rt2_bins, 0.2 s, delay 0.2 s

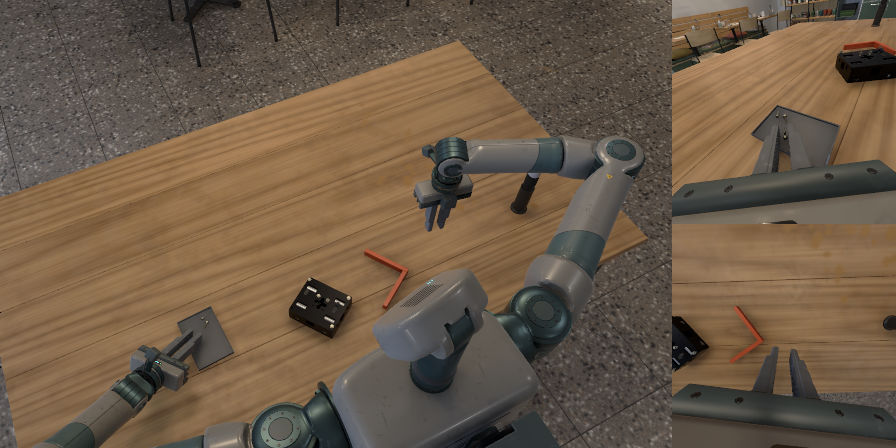R 473 -328 177, 0 0 -100, -17 -98 0, 21. L 526 327 26, 54 -65 -53, -77 -64 0, 15. Base. Camera -162 278 1403, 50 -26 -83, -45 -90 1

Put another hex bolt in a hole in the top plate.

0 128 128 128 128 128 128 213 128 128 128 127 128 129 225 128 128 128
